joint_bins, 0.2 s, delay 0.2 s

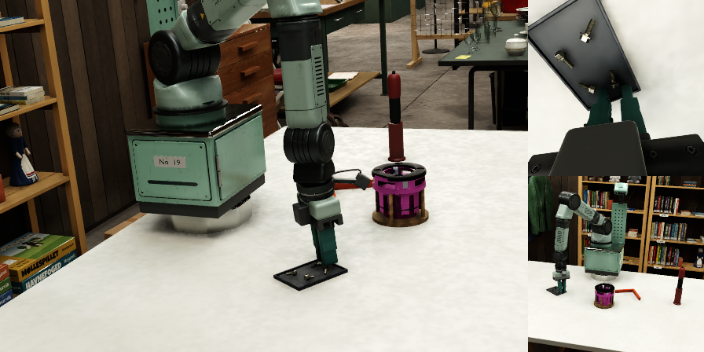R joints 24 54 -4 121 69 8 42, 354 -192 22, 6 6 -100, -69 73 0, 16. Camera 847 -1475 603, -41 86 -29, 91 40 -8

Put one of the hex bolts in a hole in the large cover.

130 128 130 129 129 126 127 43
